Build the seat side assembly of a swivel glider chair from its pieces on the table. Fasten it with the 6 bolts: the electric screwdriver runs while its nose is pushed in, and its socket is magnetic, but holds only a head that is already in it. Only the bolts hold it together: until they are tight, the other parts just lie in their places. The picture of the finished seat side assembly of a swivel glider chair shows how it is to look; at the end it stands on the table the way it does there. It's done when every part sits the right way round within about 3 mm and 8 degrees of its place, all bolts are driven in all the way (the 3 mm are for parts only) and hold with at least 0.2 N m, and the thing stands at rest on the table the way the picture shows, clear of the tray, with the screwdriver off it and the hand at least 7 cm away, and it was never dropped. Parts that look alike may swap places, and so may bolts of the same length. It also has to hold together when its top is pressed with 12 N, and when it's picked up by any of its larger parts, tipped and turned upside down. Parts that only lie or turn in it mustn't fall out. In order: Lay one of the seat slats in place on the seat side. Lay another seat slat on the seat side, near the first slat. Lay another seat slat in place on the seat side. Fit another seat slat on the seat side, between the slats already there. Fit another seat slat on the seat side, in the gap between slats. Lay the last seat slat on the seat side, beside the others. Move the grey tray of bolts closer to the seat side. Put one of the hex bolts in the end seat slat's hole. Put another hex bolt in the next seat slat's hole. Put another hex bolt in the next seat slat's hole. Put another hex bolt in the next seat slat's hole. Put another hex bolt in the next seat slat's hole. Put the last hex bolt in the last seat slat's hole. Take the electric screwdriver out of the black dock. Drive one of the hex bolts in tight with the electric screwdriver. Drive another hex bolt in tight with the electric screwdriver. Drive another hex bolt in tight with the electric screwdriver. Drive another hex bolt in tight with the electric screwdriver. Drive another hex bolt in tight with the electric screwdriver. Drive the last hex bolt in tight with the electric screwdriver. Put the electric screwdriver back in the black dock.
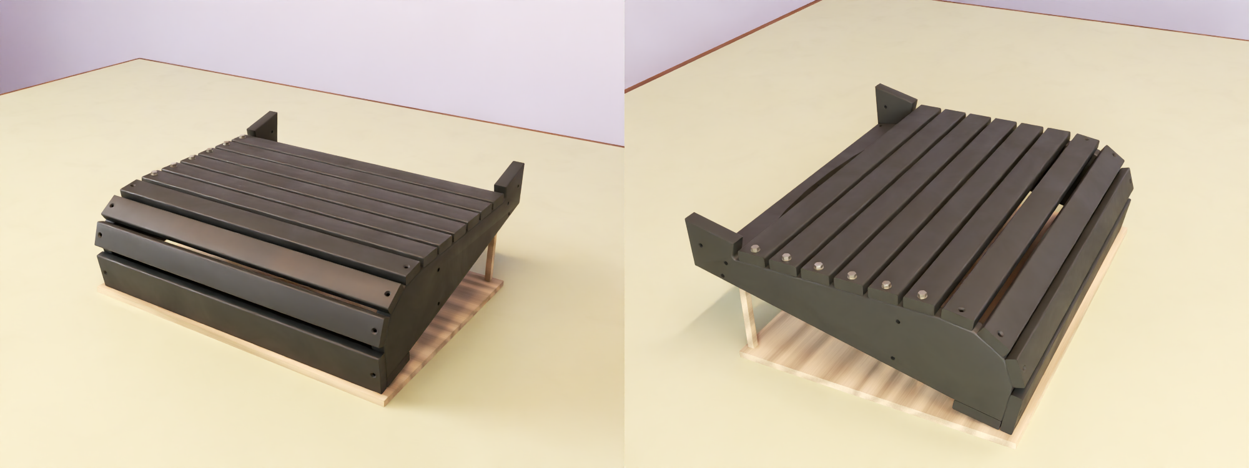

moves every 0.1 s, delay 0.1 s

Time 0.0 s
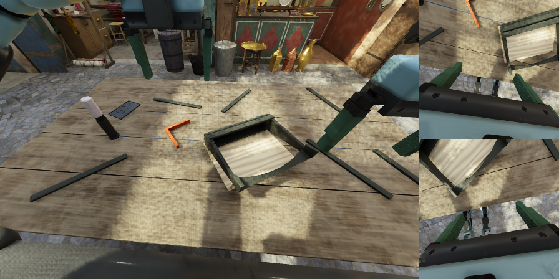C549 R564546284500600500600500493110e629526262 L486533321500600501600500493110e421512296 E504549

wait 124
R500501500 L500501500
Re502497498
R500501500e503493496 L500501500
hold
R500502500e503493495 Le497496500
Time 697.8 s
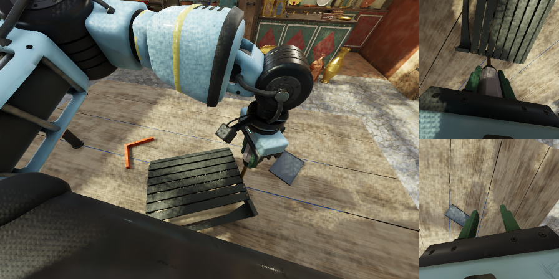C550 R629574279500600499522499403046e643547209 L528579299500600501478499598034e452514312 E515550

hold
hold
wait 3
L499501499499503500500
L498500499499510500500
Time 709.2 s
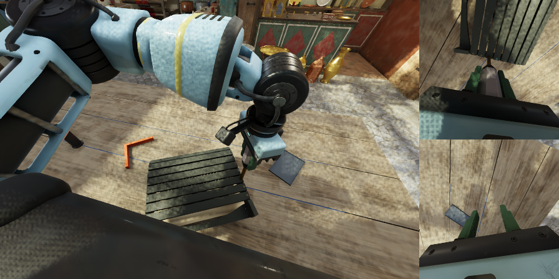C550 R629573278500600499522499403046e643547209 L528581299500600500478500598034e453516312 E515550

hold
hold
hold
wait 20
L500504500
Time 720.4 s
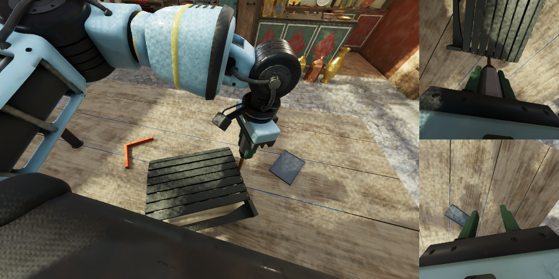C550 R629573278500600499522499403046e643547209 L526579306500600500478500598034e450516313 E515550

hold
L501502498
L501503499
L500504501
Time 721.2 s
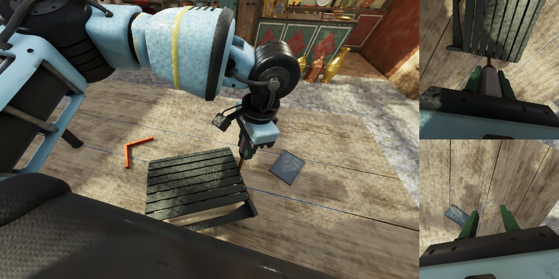C550 R629573278500600499522499403046e643547209 L526580306500600500479500598034e450516313 E515550

hold
L500504500
hold
hold
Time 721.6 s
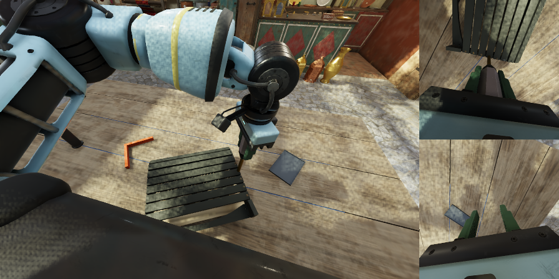C550 R629573278500600499522499403046e643547209 L526580306500600500479500598034e450516313 E515550

L501504500
hold
hold
L500504500
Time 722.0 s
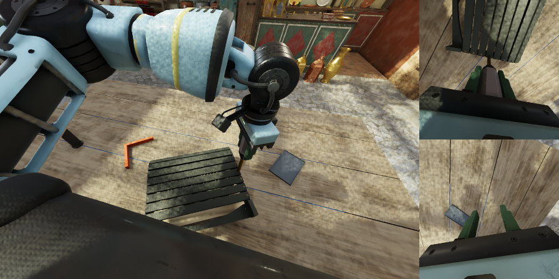C550 R629573278500600499522499403046e643547209 L526580306500600500479500598034e450516313 E515550

hold
hold
hold
L501504500
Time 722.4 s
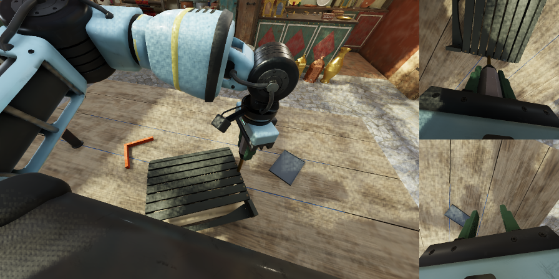C550 R629573278500600499522499403046e643547209 L526580306500600500479500598034e450516313 E515550

hold
L500505500
hold
hold
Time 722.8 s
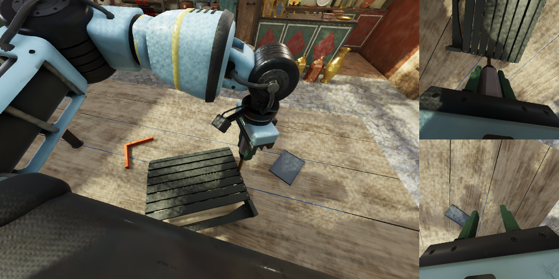C550 R629573278500600499522499403046e643547209 L526580306500600500479500598034e450516313 E515550

hold
hold
hold
hold
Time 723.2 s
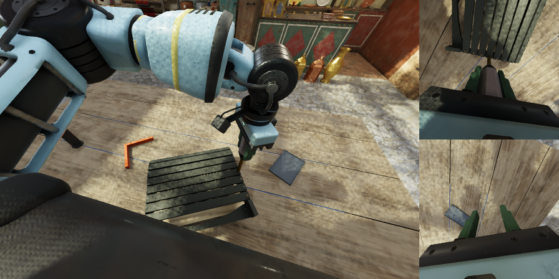C550 R629573278500600499522499403046e643547209 L526580306500600500479500598034e450516313 E515550

hold
hold
L501505500
hold
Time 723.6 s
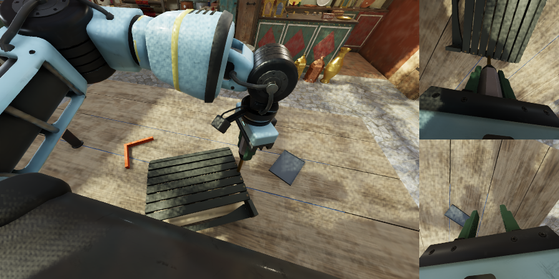C550 R629573278500600499522499403046e643547209 L526580306500600500479500598034e450516313 E515550

hold
L500504500
hold
hold
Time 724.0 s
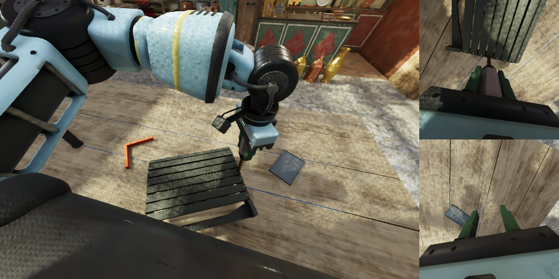C550 R629573278500600499522499403046e643547209 L526581306500600500479500598034e450516313 E515550

hold
hold
hold
L501504500
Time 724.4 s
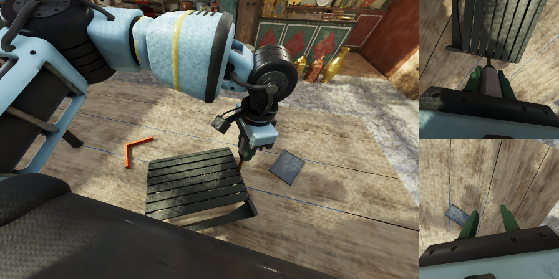C550 R629573278500600499522499403046e643547209 L526581306500600500479500598034e450516313 E515550

hold
hold
L500505500
hold
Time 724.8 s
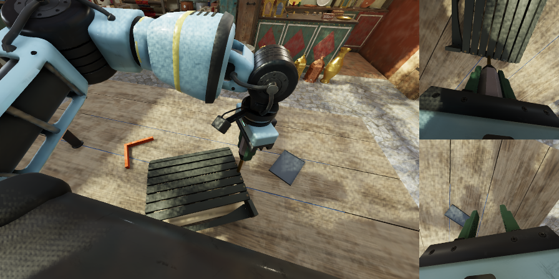C550 R629573278500600499522499403046e643547209 L526581306500600500479500598034e450517313 E515550

hold
hold
hold
L501504500
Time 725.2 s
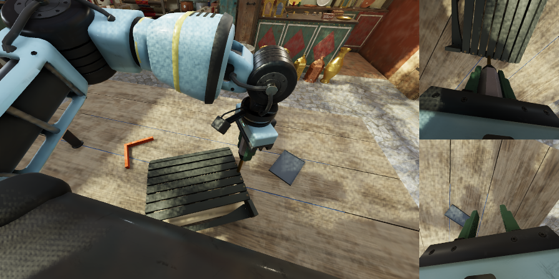C550 R629573278500600499522499403046e643547209 L526581306500600500479500598034e450517313 E515550

hold
hold
hold
L501505500
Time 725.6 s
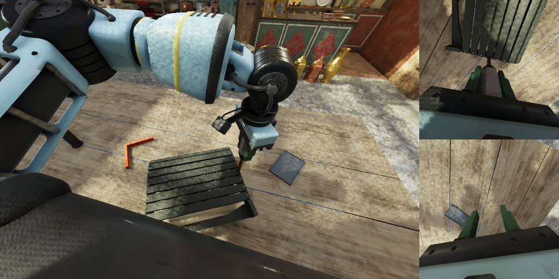C550 R629573278500600499522499403046e643547209 L526581306500600500478500598034e450517313 E515550

hold
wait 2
L500505500
hold
hold
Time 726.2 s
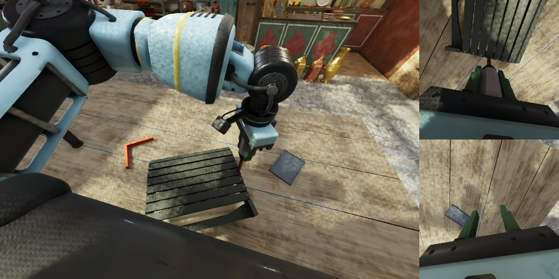C550 R629573278500600499522499403046e643547209 L526581306500600500479500598034e450517313 E515550

hold
hold
hold
hold
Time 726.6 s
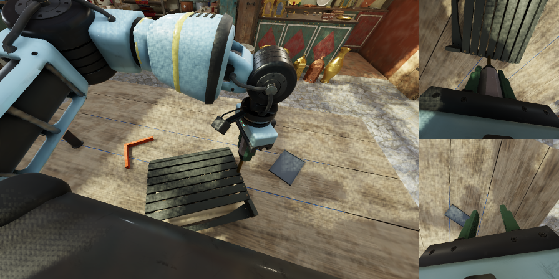C550 R629573278500600499522499403046e643547209 L526581306500600500479500598034e450517313 E515550

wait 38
L501504500
L501502500
L501498500
L500494500
L500492500
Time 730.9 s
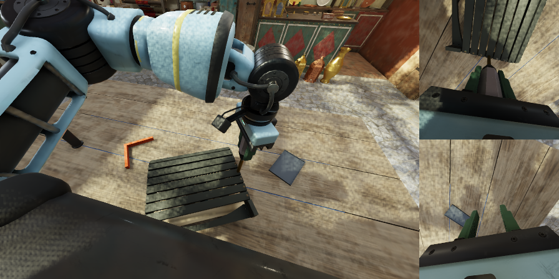C550 R629573278500600499522499403046e643547209 L526580306500600500479500598034e450516313 E515550

L500488501
L500488502
L499492502
L498496502
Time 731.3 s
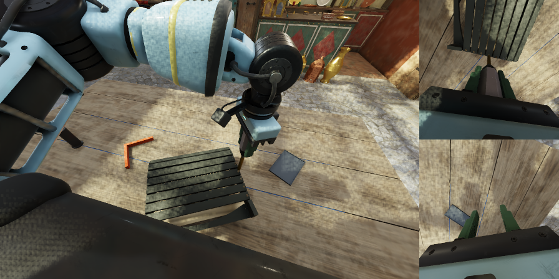C550 R629573278500600499522499403046e643547209 L526577306500600500479500598034e449515312 E515550

hold
hold
hold
hold
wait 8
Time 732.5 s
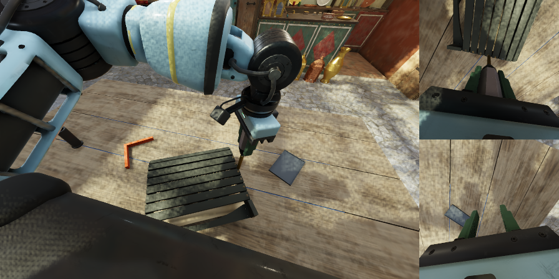C550 R629573278500600499522499403046e643547209 L526576307500600500479500598034e449515312 E515550

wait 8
L500499501
L500499503
L499500505
L499500506
L499500506
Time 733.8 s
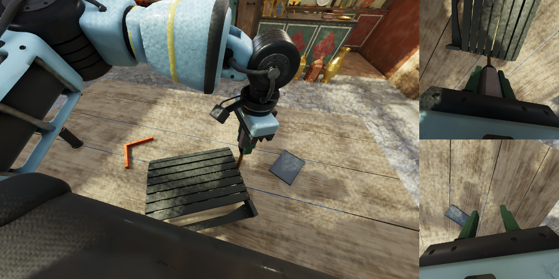C550 R629573278500600499522499403046e643547209 L526576308500600500479500598034e449515312 E515550

L499500505
L499500505
L499500506
L499500506
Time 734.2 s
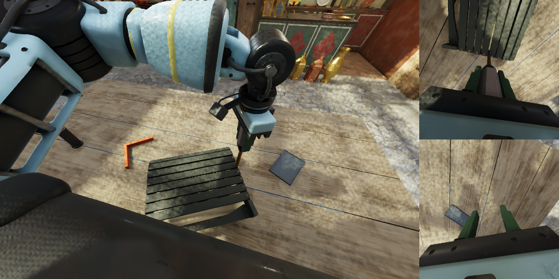C550 R629573278500600499522499403046e643547209 L525577310500600500479500598034e448516313 E515550

L499500505
L499499505
L500500503
hold
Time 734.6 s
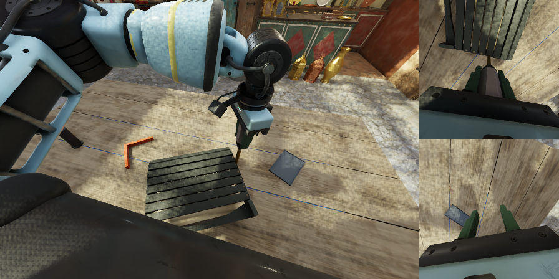C550 R629573278500600499522499403046e643547209 L525577313500600500479500598034e447516313 E515550

L500501500
L500501500
L500502500
hold
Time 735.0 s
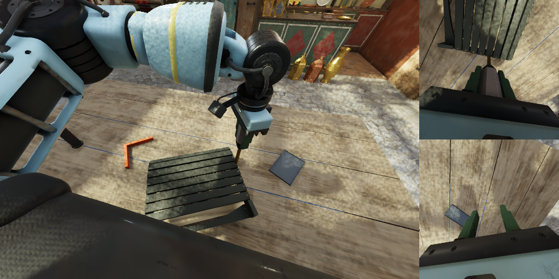C550 R629573278500600499522499403046e643547209 L525578313500600500479500598034e448517313 E515550

L500502499
L500499500
L500499500
hold
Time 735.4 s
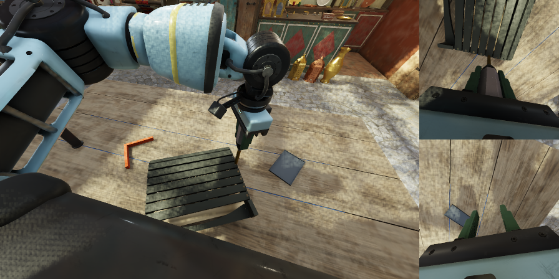C550 R629573278500600499522499403046e643547209 L525578313500600500479500598034e448517313 E515550

hold
hold
hold
hold
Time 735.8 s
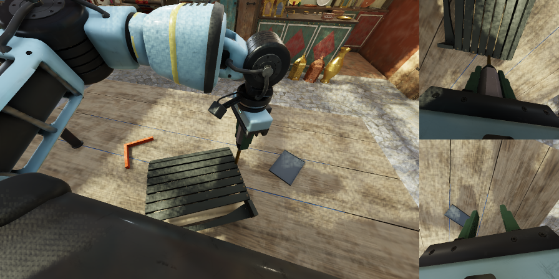C550 R629573278500600499522499403046e643547209 L525578313500600500479500598034e448517313 E515550

hold
L500499499500494500500
L499500498500486500500
L498500498500482500500
L498500500500482500500
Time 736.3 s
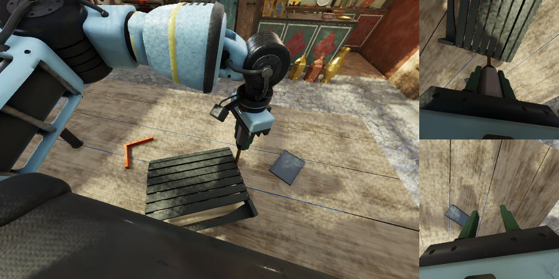C550 R629573278500600499522499403046e643547209 L525578312500600500466500594034e447517313 E515550

L500500502500482501500
L501500503500481501500
L502500502500481500500
L502500501501482500500
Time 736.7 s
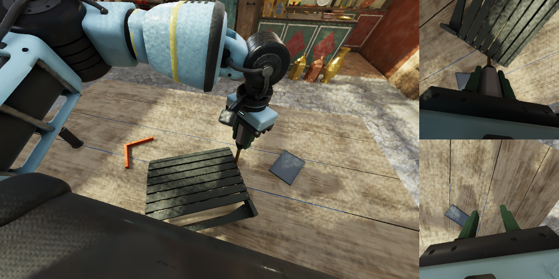C550 R629573278500600499522499403046e643547209 L525578313500600499442501581034e448516313 E515550

L502500500501493500500
L502500499500507500500
L501500499500516500500
L501500499500519500500
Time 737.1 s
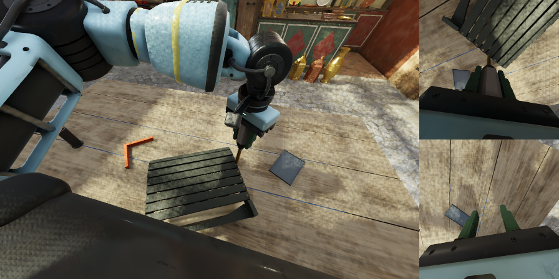C550 R629573278500600499522499403046e643547209 L525578313500600500439500579034e449515313 E515550

L500500498500519500500
L499500498500519499500e498501500
Re500500500 L498500499500519499500
L498501500500518500500
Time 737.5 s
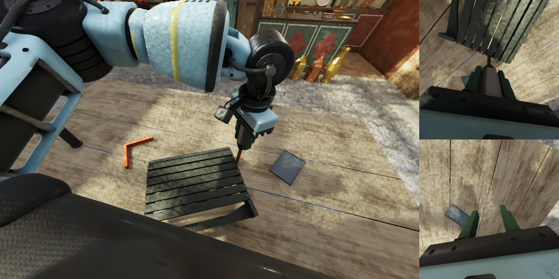C550 R629572278500600499522499403046e643546208 L525577312500600500464500593034e448515312 E515550

L499501500500513500500
L500502501
L500501500500501500500
hold
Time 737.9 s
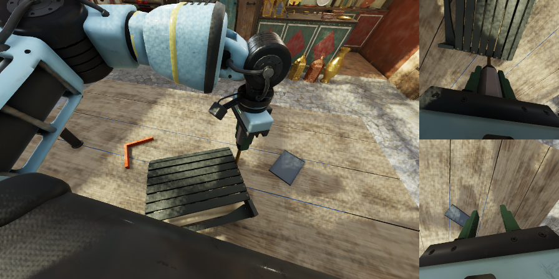C550 R629573278500600499522499403046e643547209 L525578312500600500478500598034e448516313 E515550

hold
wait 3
L500501501500501500500
L499500500500507500500
L498500500500514500500
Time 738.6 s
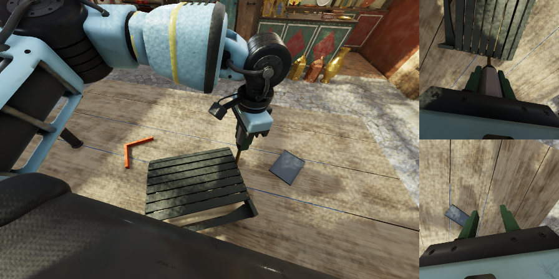C550 R629573278500600499522499403046e643547209 L525578312500600500480500598034e448516313 E515550

L498500499500518500500
L499500499500519500500
L501499498500519500500
L502498498500518501500
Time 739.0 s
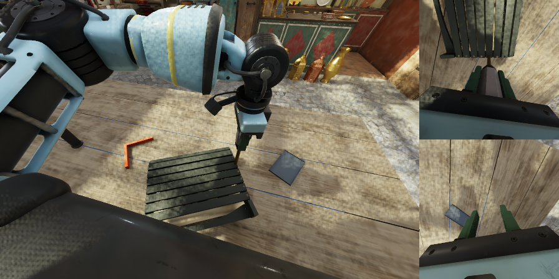C551 R629573278500600499522499403046e643547209 L524578312501600501504499600034e447518314 E515550

L502499499500518501500
L502499500500516500500
L502499501500503500500
L502499502500489500500
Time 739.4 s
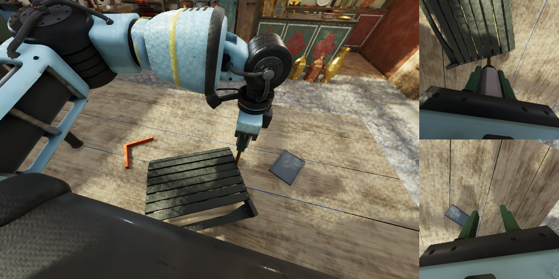C550 R629573278500600499522499403046e643547209 L525578312500600501530499595034e448520314 E515550

L501499502500482499500
L500499502500481499500
L500499501500481499500
L499499500500481499500
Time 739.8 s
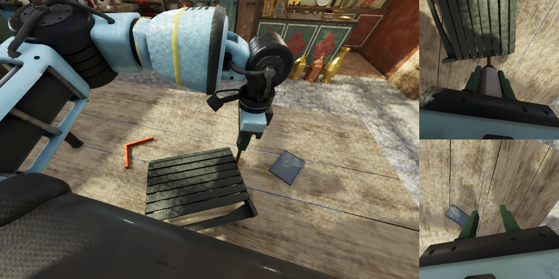C550 R629573278500600499522499403046e643547209 L525578312499600500509500600034e448519314 E515550

L499499500501481499500
L499499500501483499500
L500500500500490500500
hold
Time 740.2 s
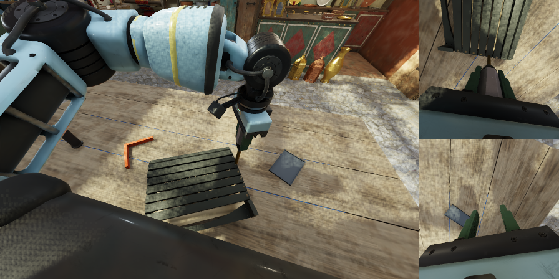C550 R629573278500600499522499403046e643547209 L525578312500600500482500598034e448518314 E515550

hold
L500500499500500499500
hold
hold
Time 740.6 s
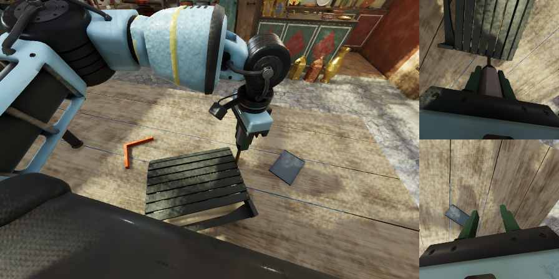C550 R629573278500600499522499403046e643547209 L525579312500600500479500598034e448518313 E515550

hold
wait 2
L500500500
L501501500
hold
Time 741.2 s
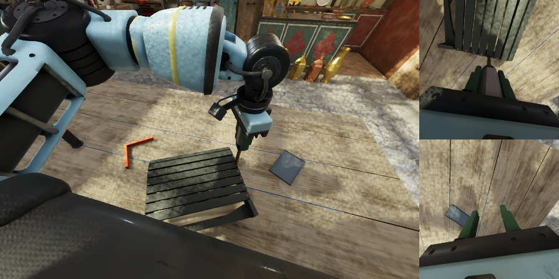C550 R629573278500600499522499403046e643547209 L525579312500600500479500598034e448518314 E515550

L501502499
hold
hold
hold
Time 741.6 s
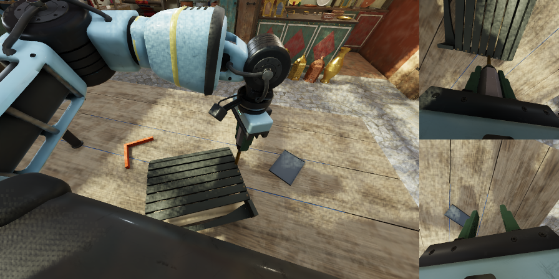C550 R629573278500600499522499403046e643547209 L525579312500600500479500598034e448518314 E515550

L500502501
L500502502
hold
L500503500
Le501498499
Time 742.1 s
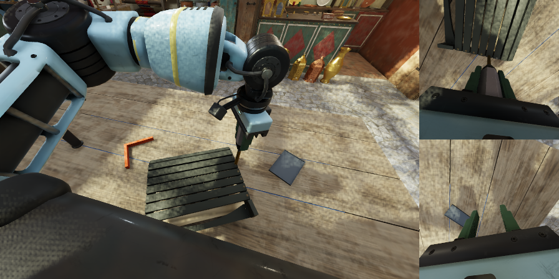C550 R629573278500600499522499403046e643547209 L525579313500600500479500598034e448518314 E515550

L500505499
L501506500
hold
hold
